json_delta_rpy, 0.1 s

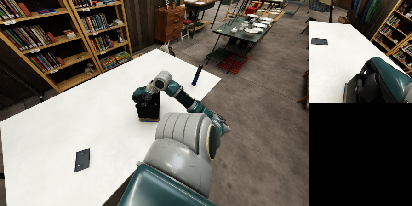R 321 -363 226, 4 15 -99, 100 4 5, 5, tips 17 31 107, 18 59 108, 7 44 70, -10 40 63, -21 39 56. Base. Head -64 52. Camera 83 -72 714, 27 -55 -79, -90 -44 0

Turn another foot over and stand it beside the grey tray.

{"arm": {"position": {"x": 9.3, "y": 16.6, "z": -3.8}, "rotation": {"roll": 1.5, "pitch": 0.1, "yaw": 2.4}, "grip": 0.03}}
